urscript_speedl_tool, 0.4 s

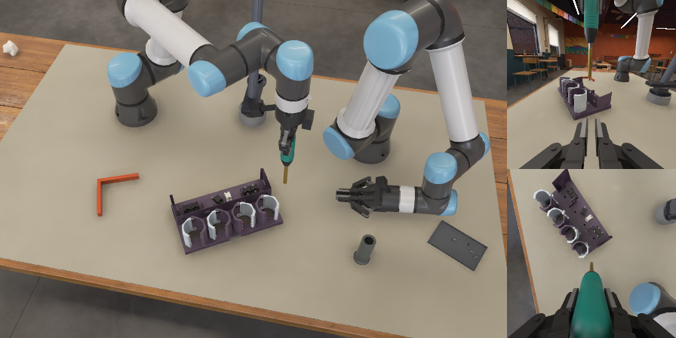R 93 911 745, 1 100 1, 27 -2 96, 36. L 269 1125 723, -97 17 19, 18 -5 98, 10. Camera 2011, 0 81 59, 100 0 0

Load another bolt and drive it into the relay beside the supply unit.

speedl(in_tool([0.218, -0.056, 0.047, 0.00, 0.00, 0.00]), a=5) # right
rq_move(176) # right
speedl(in_tool([-0.077, -0.012, -0.217, 0.08, -0.93, -0.26]), a=5) # left
rq_move(225) # left
